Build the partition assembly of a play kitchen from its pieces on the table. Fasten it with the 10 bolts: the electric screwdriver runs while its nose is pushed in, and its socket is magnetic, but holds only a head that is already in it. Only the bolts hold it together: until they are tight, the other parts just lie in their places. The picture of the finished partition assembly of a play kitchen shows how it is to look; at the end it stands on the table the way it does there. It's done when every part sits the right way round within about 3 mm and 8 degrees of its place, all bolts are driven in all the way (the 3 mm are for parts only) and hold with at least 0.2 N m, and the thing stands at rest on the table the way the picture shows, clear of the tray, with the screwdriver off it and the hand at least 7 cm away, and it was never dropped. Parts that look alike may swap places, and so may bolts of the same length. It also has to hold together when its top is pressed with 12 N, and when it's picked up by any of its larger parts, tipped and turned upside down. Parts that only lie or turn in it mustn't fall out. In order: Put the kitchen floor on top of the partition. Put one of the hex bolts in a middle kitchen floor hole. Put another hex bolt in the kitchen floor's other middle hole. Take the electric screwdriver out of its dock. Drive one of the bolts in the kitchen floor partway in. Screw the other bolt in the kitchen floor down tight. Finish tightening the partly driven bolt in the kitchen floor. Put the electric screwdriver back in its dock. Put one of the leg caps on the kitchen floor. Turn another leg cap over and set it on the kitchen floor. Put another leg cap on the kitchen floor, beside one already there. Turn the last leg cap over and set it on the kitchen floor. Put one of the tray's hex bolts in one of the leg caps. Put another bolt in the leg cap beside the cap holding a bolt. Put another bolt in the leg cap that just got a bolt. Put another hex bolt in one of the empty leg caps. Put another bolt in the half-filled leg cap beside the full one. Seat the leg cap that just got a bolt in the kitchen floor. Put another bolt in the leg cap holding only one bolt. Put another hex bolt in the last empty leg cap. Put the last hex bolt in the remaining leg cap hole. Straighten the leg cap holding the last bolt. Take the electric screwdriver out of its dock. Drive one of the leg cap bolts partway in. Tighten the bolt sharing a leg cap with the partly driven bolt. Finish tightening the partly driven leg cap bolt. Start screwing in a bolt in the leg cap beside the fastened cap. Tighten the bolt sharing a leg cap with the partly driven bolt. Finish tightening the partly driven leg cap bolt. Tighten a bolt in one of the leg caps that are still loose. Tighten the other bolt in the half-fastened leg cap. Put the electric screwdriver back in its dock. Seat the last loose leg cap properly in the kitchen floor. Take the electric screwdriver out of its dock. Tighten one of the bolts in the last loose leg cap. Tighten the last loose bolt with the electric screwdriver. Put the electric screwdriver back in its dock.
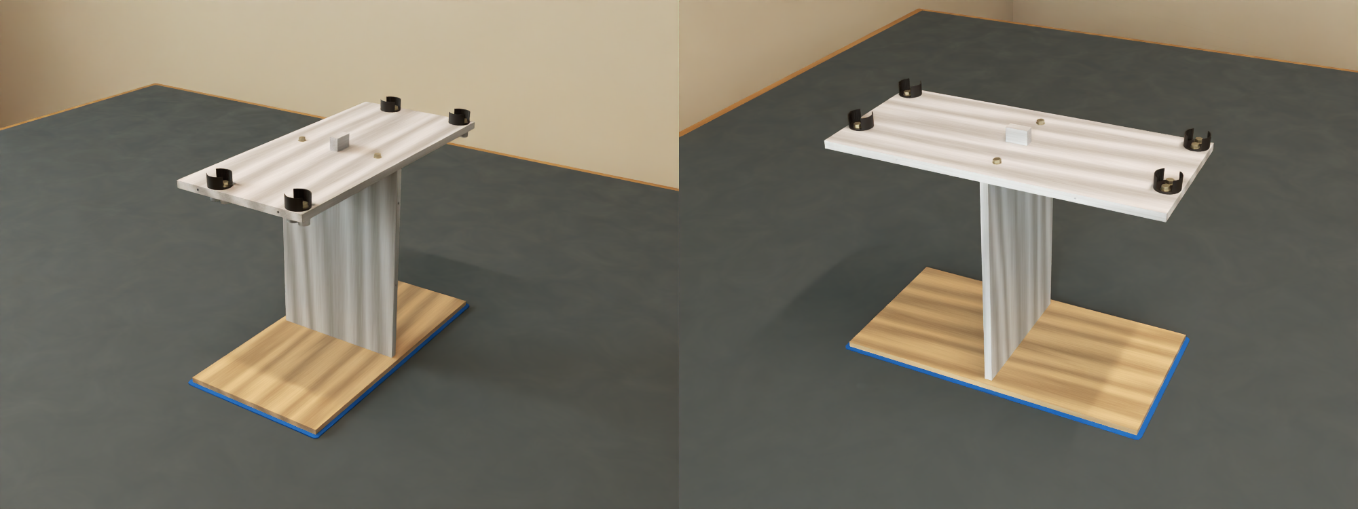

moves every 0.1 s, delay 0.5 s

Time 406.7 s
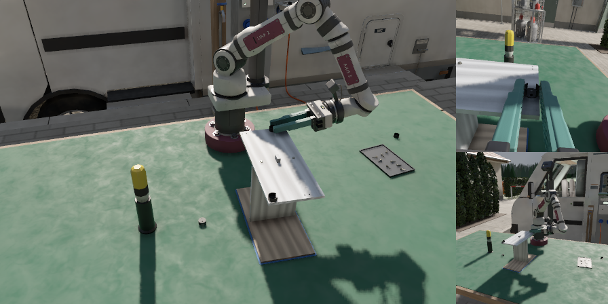C535 R528635467404517479479499598018

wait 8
R500500500500500500514
R500500500500500500510
hold
hold
hold
hold
hold
hold
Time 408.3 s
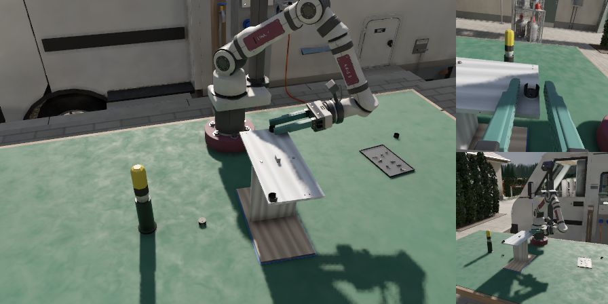C535 R528636467404517479479499598028

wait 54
R501498500
R503496500
R505493502
R508490503
R516491507502501498500
R524494513505503495500
R531498519508504491500
R537501524511505487500
R543504526513506483500
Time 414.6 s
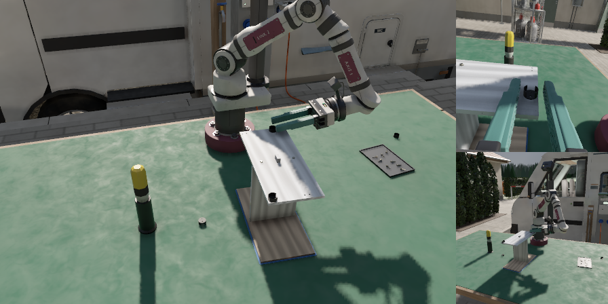C535 R530633467404518479479499598028

R547506528514507480500
R548507528514507477500
R549507528514506475500
R549508528512506473500
R549509528510506471500
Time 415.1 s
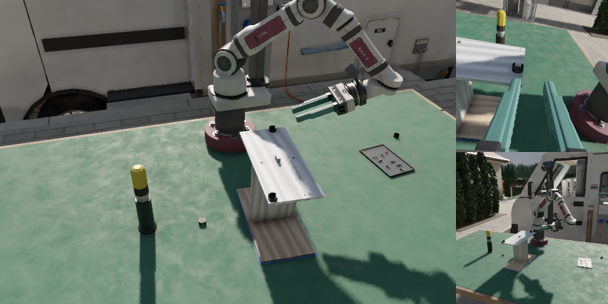C535 R548632478408539491484487598028

R551511527509505469500
R553512526507505468500
R553513526504505468500
R553514527501504468500
R552515527499503469500
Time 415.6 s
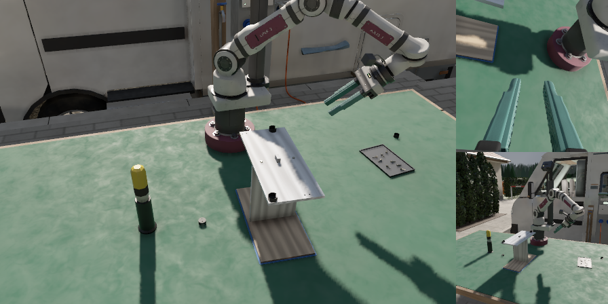C535 R575636494435575512484471594028

R549516526498502471500
R547518525498501474500
R546520525497501476500
R544521524496500479500
R541523524496499482500
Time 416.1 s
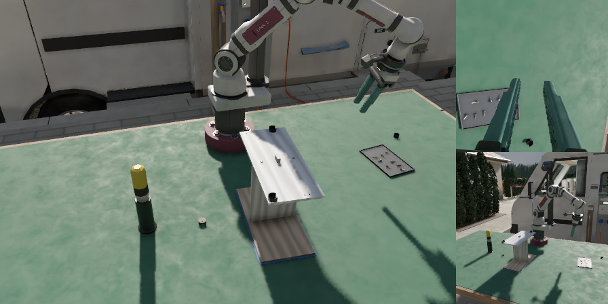C535 R602643508484597519474477594028

R540525524497499485500
R539527524498500489500
R536530522499500493500
R532534521
R527534517500500497500
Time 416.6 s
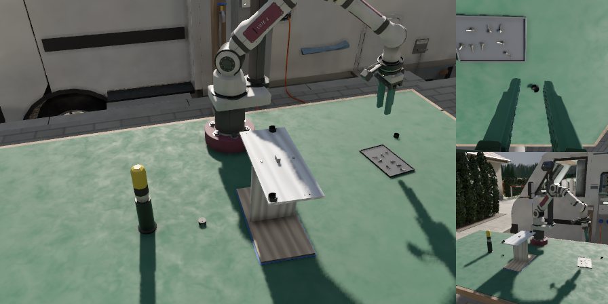C535 R624653520519597514468493594028

R520533513
R512529508
R507524504
R503517501
R501511500
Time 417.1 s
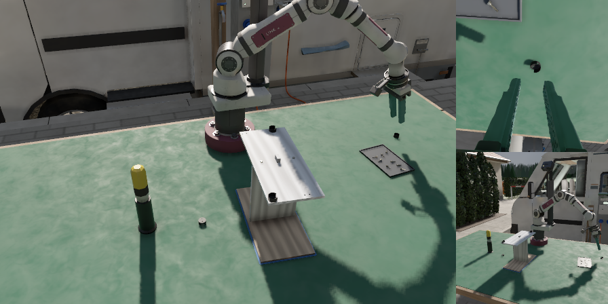C535 R643669532531594512466499594028

R500505500
R500502500
hold
hold
hold
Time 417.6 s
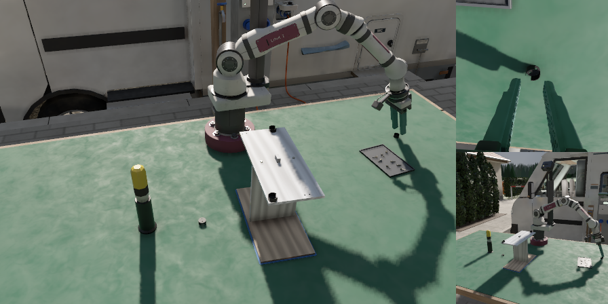C535 R648682535532594512466500594028

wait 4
R500501500
R501505500500502500500
R501508501500503500500
R501508501500502500500
R500506500
R500503499
hold
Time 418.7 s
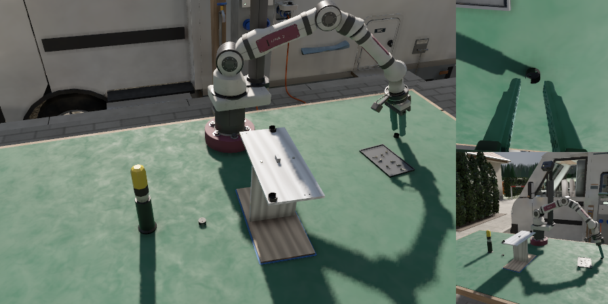C535 R648683535533594511467500595028

hold
R500500500500500500471
hold
hold
hold
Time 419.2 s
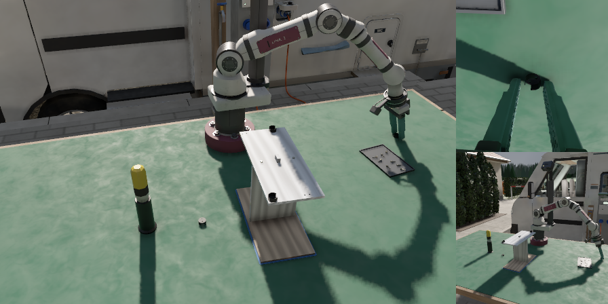C535 R648686535533594511469500595028

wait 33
R500499500
R500496501
R498491499
R495487495499500500500
R491483488498501500500
R485480481496502501500
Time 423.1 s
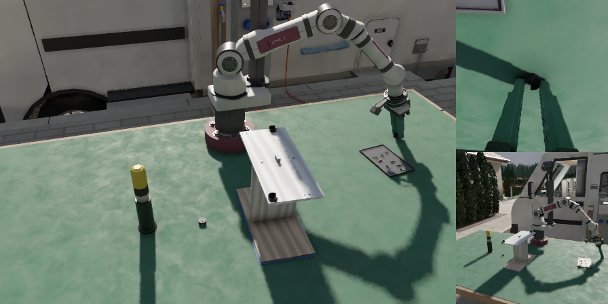C535 R648686535533594511469500595018

R478478474494503501500
R472477466492505501500
R468478462491506501500
R466479461491506501500
R465480461490508501500
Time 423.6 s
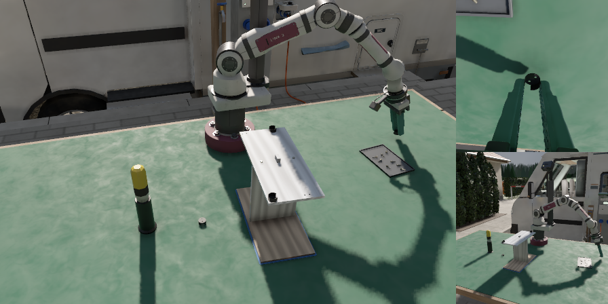C535 R646680533534594509470501595018

R464480461490509502500
R463480461490511502500
R463479461490512501500
R462479462490514501500
R462479463491516501500
